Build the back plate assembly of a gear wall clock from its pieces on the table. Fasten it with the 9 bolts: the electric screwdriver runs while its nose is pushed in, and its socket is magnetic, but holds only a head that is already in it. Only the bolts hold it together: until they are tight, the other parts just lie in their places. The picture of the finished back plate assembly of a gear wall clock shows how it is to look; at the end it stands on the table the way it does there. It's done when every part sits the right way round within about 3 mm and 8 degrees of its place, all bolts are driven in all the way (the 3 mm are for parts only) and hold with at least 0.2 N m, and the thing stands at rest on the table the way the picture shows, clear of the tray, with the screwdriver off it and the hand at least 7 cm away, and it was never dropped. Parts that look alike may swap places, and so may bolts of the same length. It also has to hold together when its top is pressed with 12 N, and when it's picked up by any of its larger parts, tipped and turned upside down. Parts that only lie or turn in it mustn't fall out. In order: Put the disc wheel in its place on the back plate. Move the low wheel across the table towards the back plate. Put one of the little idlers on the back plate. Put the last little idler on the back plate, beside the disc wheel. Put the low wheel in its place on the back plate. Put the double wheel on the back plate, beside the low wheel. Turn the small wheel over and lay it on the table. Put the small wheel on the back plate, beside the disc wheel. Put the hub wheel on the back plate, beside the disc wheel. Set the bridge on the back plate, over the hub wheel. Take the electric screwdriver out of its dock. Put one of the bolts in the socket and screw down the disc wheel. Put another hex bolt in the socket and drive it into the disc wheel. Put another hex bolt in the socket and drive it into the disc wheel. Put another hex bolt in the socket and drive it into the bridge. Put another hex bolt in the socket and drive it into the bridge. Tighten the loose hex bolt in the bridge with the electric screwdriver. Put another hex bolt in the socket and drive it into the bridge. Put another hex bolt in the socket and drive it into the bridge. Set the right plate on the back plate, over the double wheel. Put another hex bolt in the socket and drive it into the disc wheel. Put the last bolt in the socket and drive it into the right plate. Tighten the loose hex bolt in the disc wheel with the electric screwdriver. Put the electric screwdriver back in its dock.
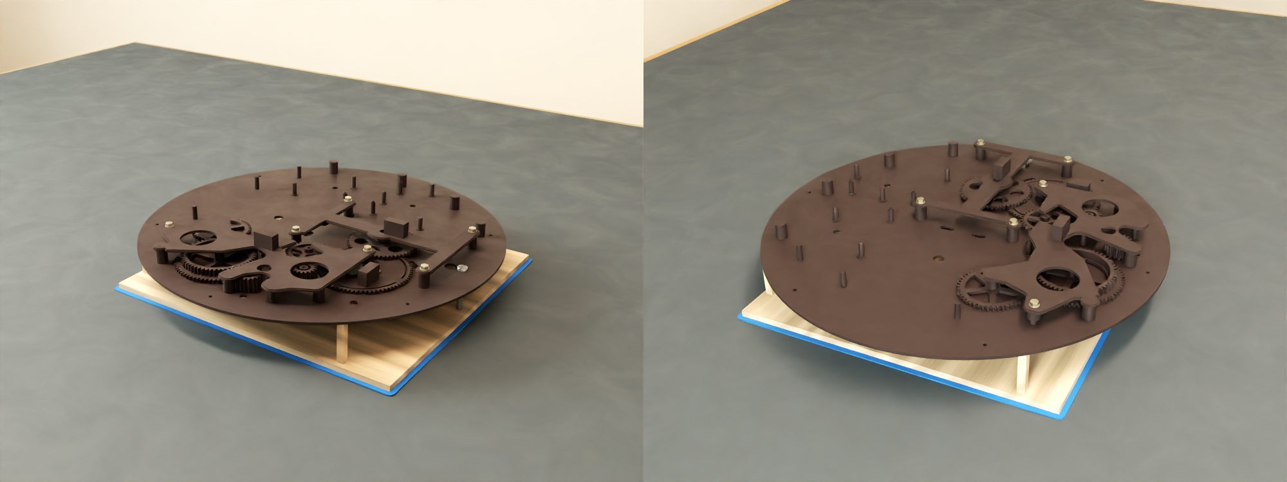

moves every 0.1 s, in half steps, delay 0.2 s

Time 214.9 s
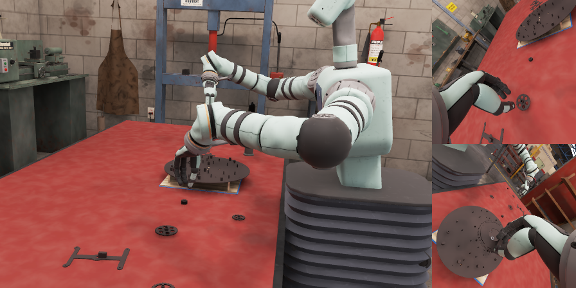C514 R500560636500600500491500400013t513525604i520551606m505552605e566541675 L489581495499600501566501425015t513474604i520447605m505447605e552532421

hold
hold
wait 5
R500504498
R493514497
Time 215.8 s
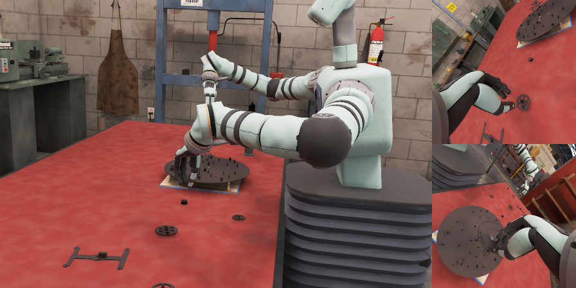C514 R500561636500600500491500400013t513525604i520551606m505552605e566541675 L489581495499600501566501425015t513474605i520447605m505447605e552532421

R487526492
R480540487
R471554484
R465566481
